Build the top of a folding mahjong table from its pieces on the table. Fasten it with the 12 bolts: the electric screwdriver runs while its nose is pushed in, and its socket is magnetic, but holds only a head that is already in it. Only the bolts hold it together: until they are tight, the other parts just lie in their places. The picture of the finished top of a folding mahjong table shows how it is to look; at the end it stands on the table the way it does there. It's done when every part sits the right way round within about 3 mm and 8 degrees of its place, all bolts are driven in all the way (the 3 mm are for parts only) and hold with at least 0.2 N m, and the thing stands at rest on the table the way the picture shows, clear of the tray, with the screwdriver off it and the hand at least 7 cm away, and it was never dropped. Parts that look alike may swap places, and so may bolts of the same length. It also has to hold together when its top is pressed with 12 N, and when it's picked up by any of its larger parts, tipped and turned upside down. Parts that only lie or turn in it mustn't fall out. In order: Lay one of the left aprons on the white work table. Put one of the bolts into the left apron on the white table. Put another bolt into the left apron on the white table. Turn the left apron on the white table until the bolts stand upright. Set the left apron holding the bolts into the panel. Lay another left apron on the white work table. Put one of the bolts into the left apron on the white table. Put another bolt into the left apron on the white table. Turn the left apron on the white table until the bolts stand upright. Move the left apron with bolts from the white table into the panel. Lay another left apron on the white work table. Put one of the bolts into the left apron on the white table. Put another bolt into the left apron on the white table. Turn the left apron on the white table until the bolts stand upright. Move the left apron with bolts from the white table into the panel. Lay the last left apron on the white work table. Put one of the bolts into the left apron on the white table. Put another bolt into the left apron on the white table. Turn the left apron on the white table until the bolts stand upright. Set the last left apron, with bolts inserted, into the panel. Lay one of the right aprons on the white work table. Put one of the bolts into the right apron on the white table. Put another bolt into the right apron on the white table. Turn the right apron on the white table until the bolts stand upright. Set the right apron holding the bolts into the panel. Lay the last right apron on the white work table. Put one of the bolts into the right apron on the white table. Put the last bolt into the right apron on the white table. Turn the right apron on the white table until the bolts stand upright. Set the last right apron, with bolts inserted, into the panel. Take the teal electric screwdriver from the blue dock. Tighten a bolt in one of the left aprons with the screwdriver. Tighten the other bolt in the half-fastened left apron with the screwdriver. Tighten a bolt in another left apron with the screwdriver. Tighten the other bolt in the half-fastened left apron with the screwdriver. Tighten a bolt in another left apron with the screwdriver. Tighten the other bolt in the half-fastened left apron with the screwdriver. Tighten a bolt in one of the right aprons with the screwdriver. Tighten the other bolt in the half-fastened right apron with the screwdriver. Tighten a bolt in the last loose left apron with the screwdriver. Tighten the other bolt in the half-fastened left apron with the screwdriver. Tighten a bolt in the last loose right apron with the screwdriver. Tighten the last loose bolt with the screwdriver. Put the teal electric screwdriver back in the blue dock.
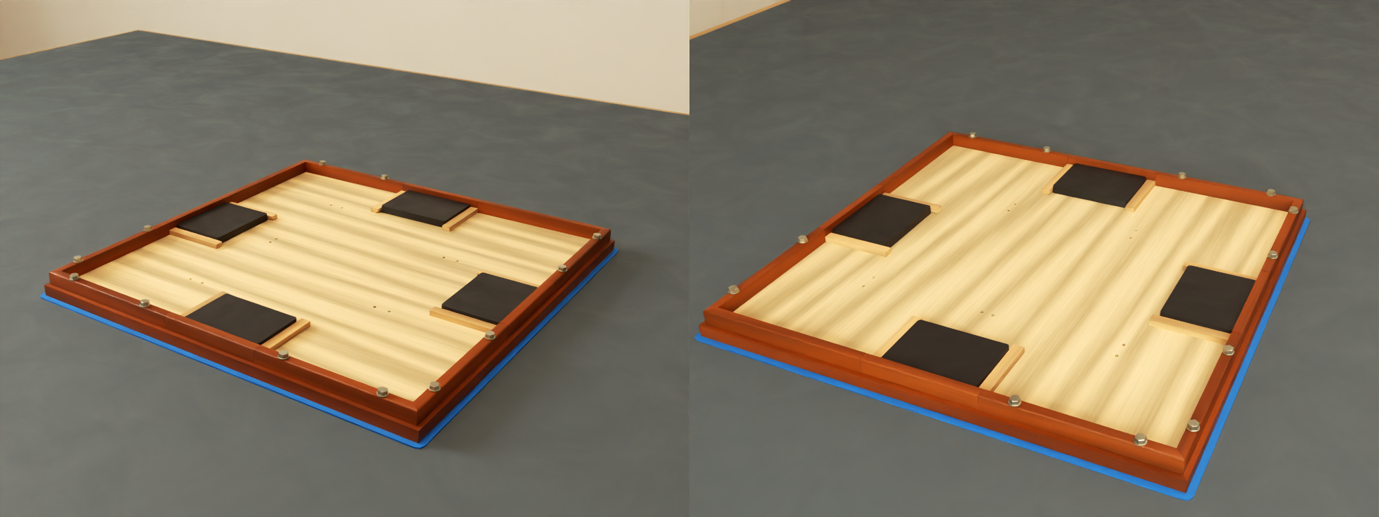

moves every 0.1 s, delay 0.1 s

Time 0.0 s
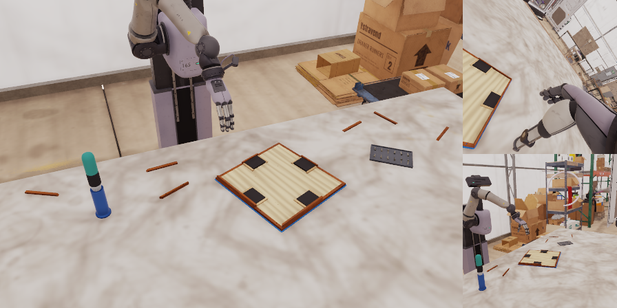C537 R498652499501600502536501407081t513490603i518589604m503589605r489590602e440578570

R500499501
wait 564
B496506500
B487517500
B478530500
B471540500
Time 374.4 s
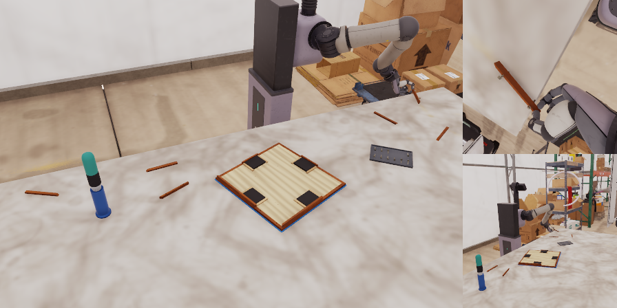C537 R709719669599505491495600501000t515530591i515548591m506538553r492536547e665634632

hold
hold
hold
hold
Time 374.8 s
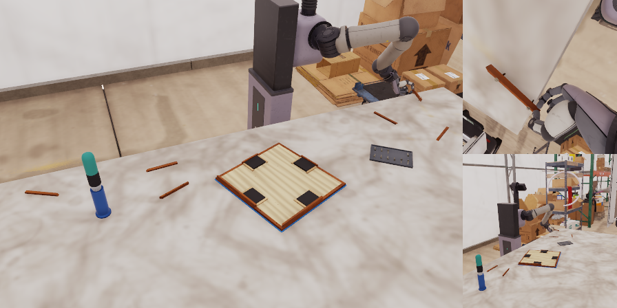C537 R709719669599504491496600501000t515530590i517548591m506538553r492536547e665635631

hold
hold
Rt501510495
hold
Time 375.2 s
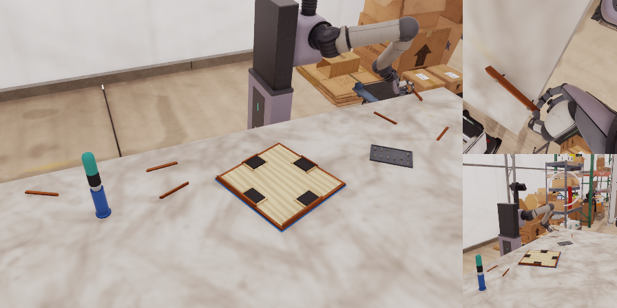C537 R709719669599504491496600501000t515530590i517548591m506538553r492536547e665635631

hold
hold
Rt501510494
hold
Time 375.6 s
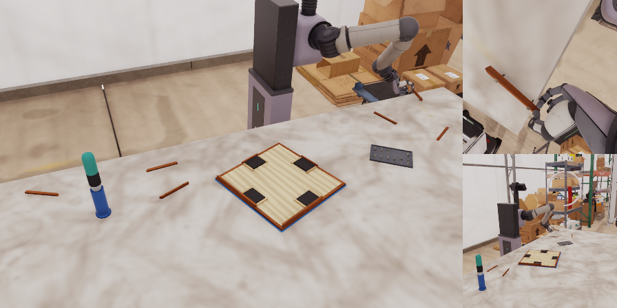C537 R709719669599504491496600501000t515531591i517548591m506538553r492536547e665635631

hold
hold
hold
hold
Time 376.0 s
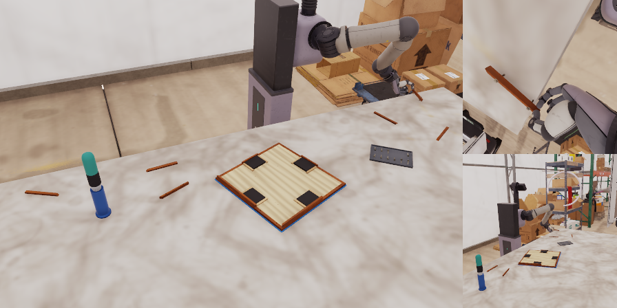C537 R709719669599504491496600501000t515531591i517548591m506538553r492536547e665635631

hold
hold
hold
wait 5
Rt502510494
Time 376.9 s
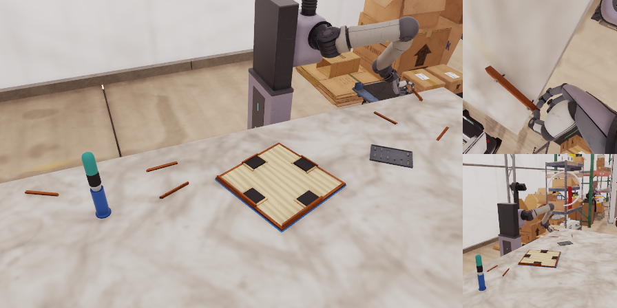C537 R709719669599504491496600501000t515531591i517548591m506538553r492536547e665635631

hold
hold
hold
hold
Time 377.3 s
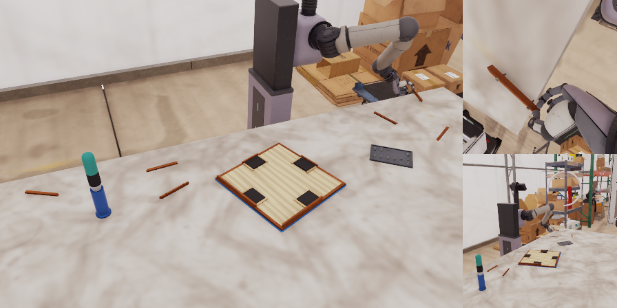C537 R709719669599504491496600501000t516531591i517548591m506538553r492536547e665635631

hold
hold
hold
hold
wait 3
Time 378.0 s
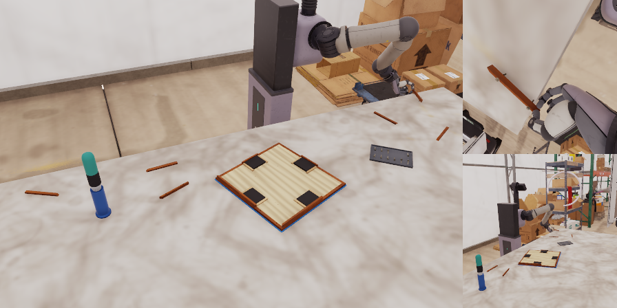C537 R709719669599504491496600501000t516531591i517548591m506538553r492536547e665635631

hold
hold
Ri500493496
hold
hold
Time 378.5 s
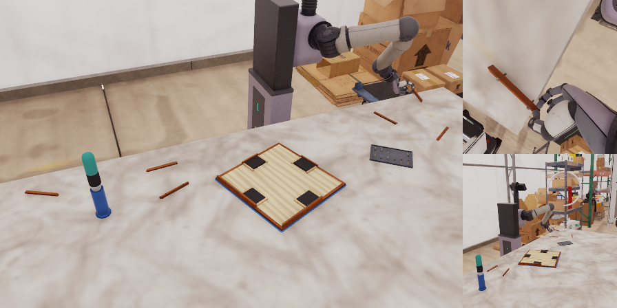C537 R709719669599504491496600501000t516531591i517548591m506538553r492536547e665635631

R500499501500501498500t502510493
R500499501500501496500
R500500502501502494500
R500499502502503492500
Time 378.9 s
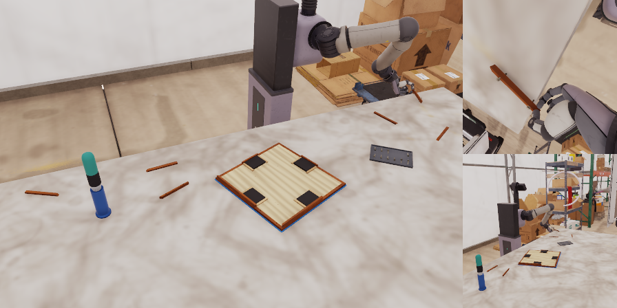C537 R709719669599502490499600501000t516531590i517548591m506538553r492536547e666635632

R499500502503503490500
R500500502503503489500e505514504
R500500502503503490500
R500500502503503491500
